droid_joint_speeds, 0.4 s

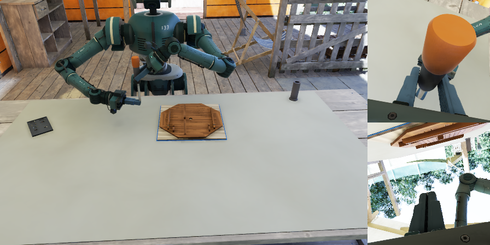R joints 39 57 -63 107 -26 34 -98, 426 -78 131, 17 98 -10, -99 17 0, 1. L joints 68 26 -56 111 -98 66 -4, 429 -67 266, 13 -78 -61, -99 -17 1, 29. Torso joints 333. Base. Camera 1610 95 793, -83 3 -55, 5 100 -1

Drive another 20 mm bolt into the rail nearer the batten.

[0.00, 0.00, 0.00, 0.00, 0.00, 0.00, 0.00, 0.85, 0.00, 0.00, 0.00, 0.00, 0.00, 0.00, 0.00, 1.00, 0.000, 0.000, 0.000, 0.000]
